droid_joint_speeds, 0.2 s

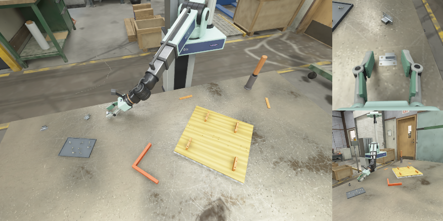R joints 46 70 74 71 -68 -42 -92, 437 -613 20, -4 -87 -49, -100 4 0, 52. Torso joints 605. Base. Camera 1029 -439 670, -61 16 -77, 26 96 -1

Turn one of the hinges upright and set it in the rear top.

[0.06, 0.11, 0.003, 0.003, 0.57, -0.04, -0.52, 0.46, 0.000, 0.000, 0.000, 0.00]
